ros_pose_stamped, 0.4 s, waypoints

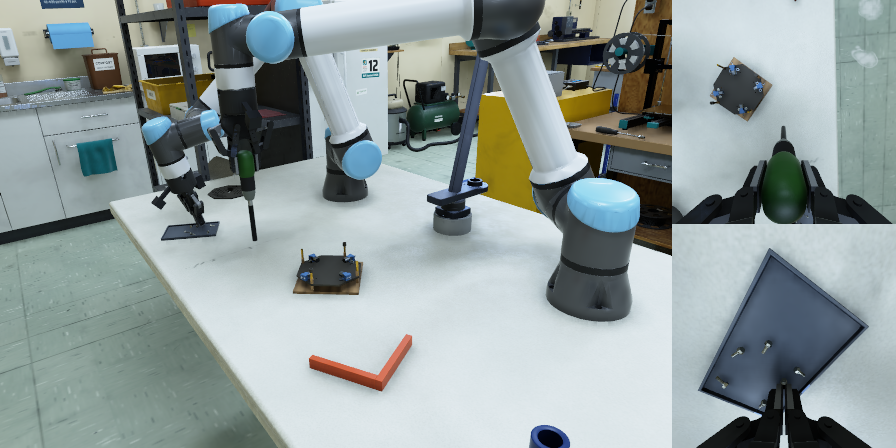R 541 -461 790, -26 -4 -97, 11 -99 1, 2. L 534 -81 1032, 0 0 -100, 100 -8 0, 36. Camera 917 860 1295, -50 -78 -38, -83 55 -5
right_pose: {position: {x: 0.5406, y: -0.4610, z: 0.7904}, orientation: {x: 0.990, y: 0.052, z: -0.130, w: 0.012}}
right_gripper: {position: 0.0017}
left_pose: {position: {x: 0.5339, y: -0.0808, z: 1.0325}, orientation: {x: 0.736, y: 0.677, z: 0.001, w: 0.001}}
left_gripper: {position: 0.0362}

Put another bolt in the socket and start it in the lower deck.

right_pose: {position: {x: 0.5415, y: -0.4559, z: 0.8184}, orientation: {x: 0.990, y: 0.052, z: -0.130, w: 0.012}}
right_gripper: {position: 0.0004}
left_pose: {position: {x: 0.5332, y: -0.0809, z: 1.0337}, orientation: {x: 0.740, y: 0.673, z: 0.001, w: 0.002}}
left_gripper: {position: 0.0264}
